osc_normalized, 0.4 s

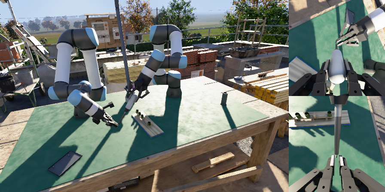R 490 -234 123, 1 63 -78, 100 3 3, 10. L 488 -99 269, 1 -58 -81, -57 -67 48, 31. Camera 1313 -317 676, -85 29 -43, 35 94 -5

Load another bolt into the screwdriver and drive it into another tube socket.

[0.002, -0.194, 0.008, -0.061, 0.064, -0.087, 0.70, -0.008, 0.065, 0.082, 0.010, 0.000, 0.007, 0.49]
